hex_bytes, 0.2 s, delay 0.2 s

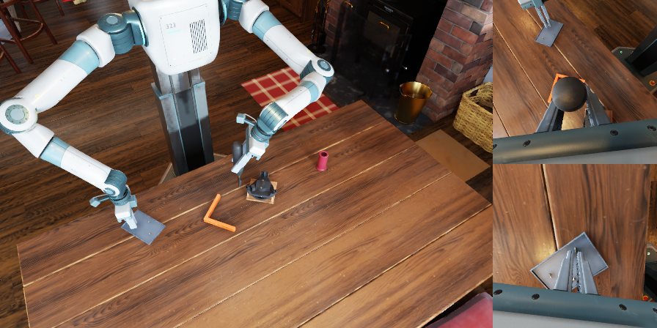R -460 1193 744, -1 100 0, -25 0 97, 8. L -54 972 852, -49 87 0, 0 0 100, 37. Base. Camera 1220, -1 75 66, 100 2 0

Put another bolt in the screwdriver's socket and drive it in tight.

8077FE836800800800EDF800800800800800800FFF800800800
